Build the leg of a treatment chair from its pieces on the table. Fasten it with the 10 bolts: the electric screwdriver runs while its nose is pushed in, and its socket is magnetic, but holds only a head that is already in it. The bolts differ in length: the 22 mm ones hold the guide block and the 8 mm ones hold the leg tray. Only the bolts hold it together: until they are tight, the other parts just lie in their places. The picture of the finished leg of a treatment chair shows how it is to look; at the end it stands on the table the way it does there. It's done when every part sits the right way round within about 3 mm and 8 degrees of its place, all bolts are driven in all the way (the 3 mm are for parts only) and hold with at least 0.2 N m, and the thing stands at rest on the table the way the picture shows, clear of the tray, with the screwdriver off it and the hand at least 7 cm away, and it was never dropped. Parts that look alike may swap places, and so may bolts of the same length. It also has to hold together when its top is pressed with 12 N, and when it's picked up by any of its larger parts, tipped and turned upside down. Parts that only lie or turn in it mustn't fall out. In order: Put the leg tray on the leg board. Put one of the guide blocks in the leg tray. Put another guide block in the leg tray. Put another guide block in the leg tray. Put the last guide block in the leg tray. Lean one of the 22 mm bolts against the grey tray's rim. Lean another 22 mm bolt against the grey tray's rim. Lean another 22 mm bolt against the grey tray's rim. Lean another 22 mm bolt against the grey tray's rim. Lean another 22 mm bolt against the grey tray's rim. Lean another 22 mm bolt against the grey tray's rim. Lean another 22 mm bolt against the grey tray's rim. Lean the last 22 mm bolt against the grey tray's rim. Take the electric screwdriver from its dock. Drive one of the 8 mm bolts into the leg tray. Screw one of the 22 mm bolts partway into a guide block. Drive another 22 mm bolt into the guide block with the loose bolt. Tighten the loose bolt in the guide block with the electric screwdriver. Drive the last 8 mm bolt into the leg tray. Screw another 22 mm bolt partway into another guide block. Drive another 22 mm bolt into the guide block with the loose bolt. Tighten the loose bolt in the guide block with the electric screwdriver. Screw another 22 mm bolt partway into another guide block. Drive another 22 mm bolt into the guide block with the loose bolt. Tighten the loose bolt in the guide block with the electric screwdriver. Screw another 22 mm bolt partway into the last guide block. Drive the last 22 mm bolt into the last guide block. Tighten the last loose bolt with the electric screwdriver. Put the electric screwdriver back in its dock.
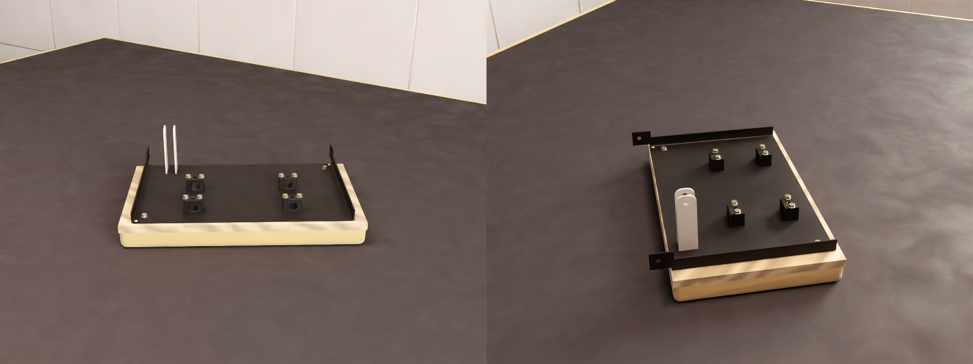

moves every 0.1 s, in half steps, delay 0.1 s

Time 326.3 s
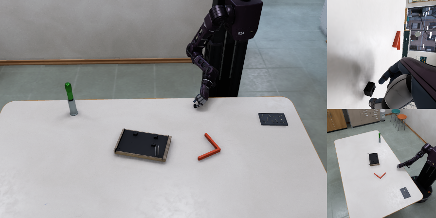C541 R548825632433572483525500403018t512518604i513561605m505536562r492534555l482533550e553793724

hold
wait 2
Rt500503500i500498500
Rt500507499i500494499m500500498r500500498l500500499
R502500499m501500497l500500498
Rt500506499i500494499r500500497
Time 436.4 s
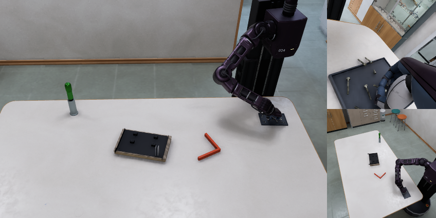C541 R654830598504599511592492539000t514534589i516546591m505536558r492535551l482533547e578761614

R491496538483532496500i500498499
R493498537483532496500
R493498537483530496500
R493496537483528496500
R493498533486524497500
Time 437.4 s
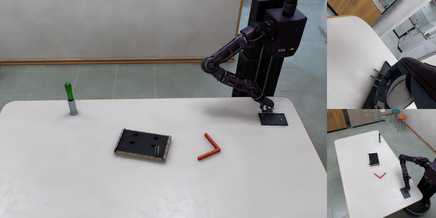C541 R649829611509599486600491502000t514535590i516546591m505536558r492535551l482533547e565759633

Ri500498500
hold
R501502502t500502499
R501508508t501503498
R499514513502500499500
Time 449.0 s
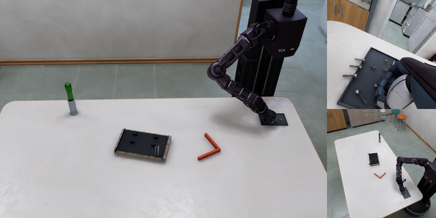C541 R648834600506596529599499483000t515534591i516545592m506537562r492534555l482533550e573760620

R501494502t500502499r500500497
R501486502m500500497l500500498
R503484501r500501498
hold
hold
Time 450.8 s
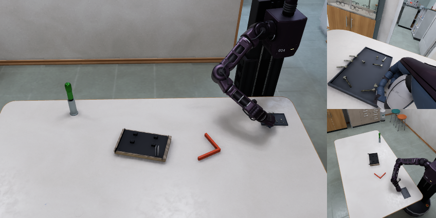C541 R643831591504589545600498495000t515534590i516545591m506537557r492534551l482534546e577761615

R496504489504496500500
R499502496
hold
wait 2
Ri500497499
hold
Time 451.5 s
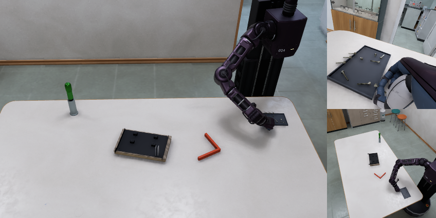C541 R642832589503588548600498497000t515534590i516545591m506537557r492534551l482534546e580762613

R501506502
R501512504i500498499
R503512503500498500500t500501500i500499500
Rt500499500i500501500
Rt500498500i500503500
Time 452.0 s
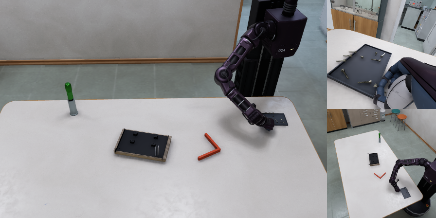C541 R642834589503588548600498498000t515534591i516545592m506537557r492534551l482534546e581763613

R501500502
Rt500498500m500500501r500500501l500500501
Rt500496500i499503500m500500503r500500502
Rm500500504r500500503
Rr500500502l500500501
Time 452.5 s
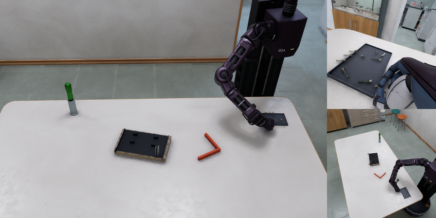C541 R642834589502588548600498498000t515531591i516548592m506537558r492534552l482534547e581764613

Ri500501500m499500502r500500502l500500501
Rl500500501
Rm500500501r500500502l500500501
Rm500500501l500500501
Rl501499502
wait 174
R503494501
R501482502497496499500
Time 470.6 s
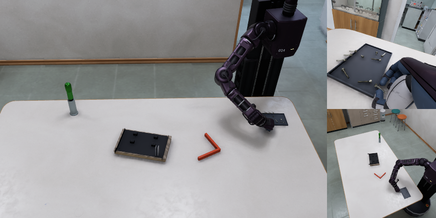C541 R642834589502588548600498498002t515529591i515550592m505537562r492534556l482533550e581764613

R501472504493492498500
R503474507486482497500
R504480511481476496500
R504486511477472496500
R502488512477470496500
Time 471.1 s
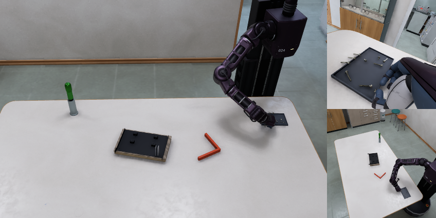C541 R643829590499591541600497508002t515529591i515550592m505537562r492534556l482533550e579761613

R502490512477470496500
R503490514479470495500
R503490514479472495500
R502494512481474496500
R501504508486482497500e497494499
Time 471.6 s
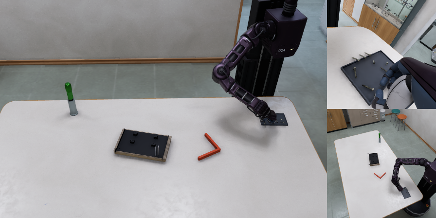C541 R644826591495597522594497533002t515529591i515550592m505537562r492534556l482533550e577759613

R501512504491488499500
hold
R503504501
hold
hold
hold
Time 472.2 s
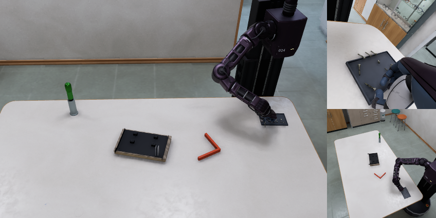C541 R644828592494599515591499542002t515529591i515550592m505537562r492534556l482533550e577759613

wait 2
R501508508
R503518518499498498500
R502524523
R502524516
R503518507500498500500
hold
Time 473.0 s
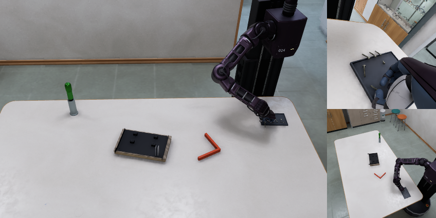C541 R644832595495599515590498543002t515529591i515550592m505537562r492534556l482533550e577760614

R503502501
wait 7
R503502501
R503502503
R506502504
R508500503
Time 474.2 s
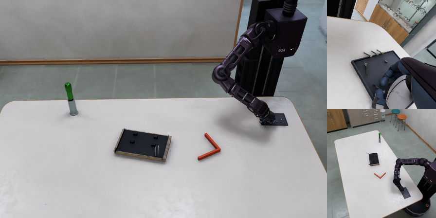C541 R645833595495599515590498543002t515529591i515550592m505537562r492534556l482533550e578761614

R508502503
hold
R505502502
R506500504
R508500503
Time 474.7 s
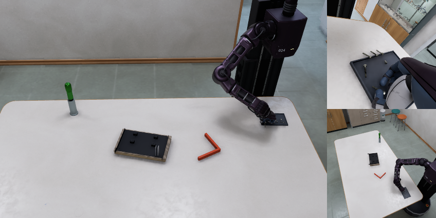C541 R646834596495599515590498544002t515529591i515550592m505537562r492534556l482533550e578762614

R508502503
R508502503
hold
R506500504
hold
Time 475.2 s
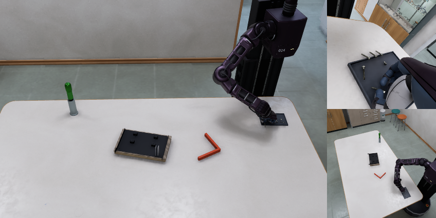C541 R647834596495599515590498543002t515529590i515550592m505537562r492534556l482533550e579762614

hold
Ri500499500
R500502500t500501499i500498499
Rt500504498i500496498m500500498r500500498l500500498
Rt501505498i501495498m500500497
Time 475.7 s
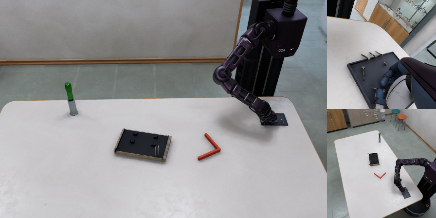C541 R647834596495599515590498544001t515529590i515549591m505537562r492534556l482533550e579763614

R503498501r500500497
R503498501t500503499m500500497l501500498
Rt500502500i500498500m500500497r500500498
Rt500502500r500500498l501500498
R503502501m500500497r500500498l500500498
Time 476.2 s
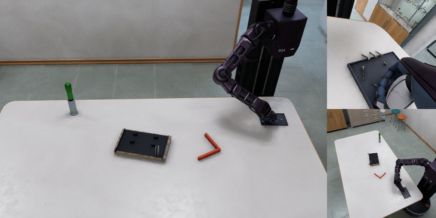C541 R647834596495599515590498544000t515534589i516545590m505537557r492534552l483533547e579763614

Ri500498499r500500498
Ri500499500m500500498r500500498l500500498
Rt500501500r500501498l500501499
Rt500500501i500500501m500500501r500501500l500501500
Rt500499501m500500503r500501501l500500502
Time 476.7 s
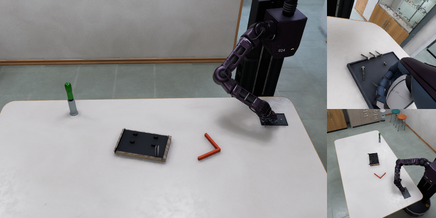C541 R648834597495599515590498543000t515534589i516545590m505537555r492534549l482534544e579763614

Ri500501501r500500502
Rm500500503r500499502l500499503
R500500500m500500503r500499502
Rr500500502
Rt499499501m500500502l500500501
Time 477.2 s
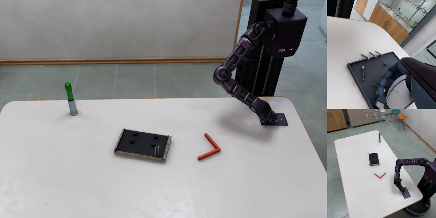C541 R647834596495599515590498544000t515533590i516546591m505537559r492534552l482533548e579763614

Rr500500502l500500501
Rm500500501
Rt500501500i500499500
Rm500500499r500500499l500500499
Rt500502499i500498499m500500498r500500498
Rl500501498
Rm500500498r500500498
